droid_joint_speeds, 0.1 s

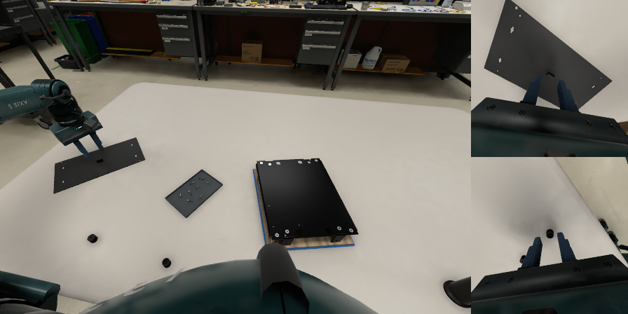R joints 125 109 -125 72 -100 86 87, 223 -707 806, -1 0 -100, -86 51 1, 32. L joints 89 64 -106 57 -81 75 -125, 492 560 812, 1 0 -100, -89 45 -1, 34. Torso joints 324. Base. Head 10 45. Camera 109 14 1254, 70 12 -71, 17 -98 0

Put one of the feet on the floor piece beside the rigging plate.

[0.00, 0.00, -0.01, 0.00, 0.00, 0.00, 0.00, 0.71, -0.04, -0.04, 0.06, -0.09, -0.01, 0.06, -1.04, 0.70, 0.000, 0.000, 0.000, 0.00, 0.00, 0.00]
